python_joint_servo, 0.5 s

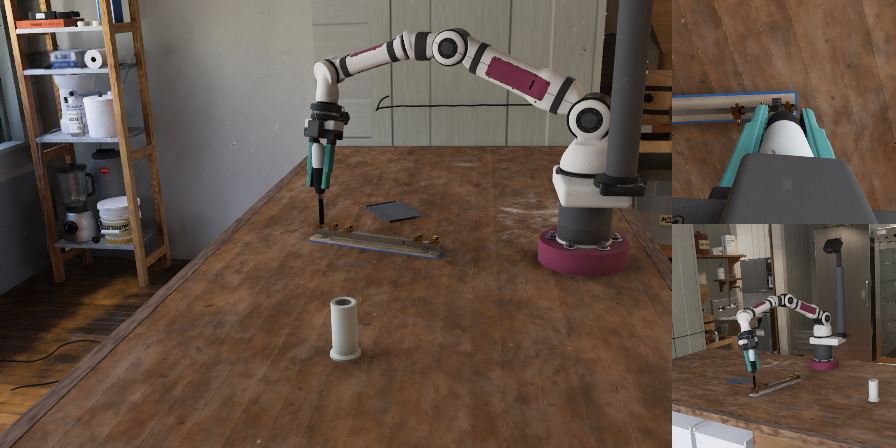R joints 15 59 48 -9 85 -110, 557 -82 135, 10 24 -97, 91 -41 0, 30. Camera 206 1356 516, 20 -93 -31, -98 -20 -4
arm.servo_j([0.255, 1.024, 0.835, -0.163, 1.484, -1.916])
arm.gripper.move(0.030)

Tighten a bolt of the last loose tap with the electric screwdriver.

arm.servo_j([0.256, 1.026, 0.838, -0.160, 1.478, -1.917])
arm.gripper.move(0.000)
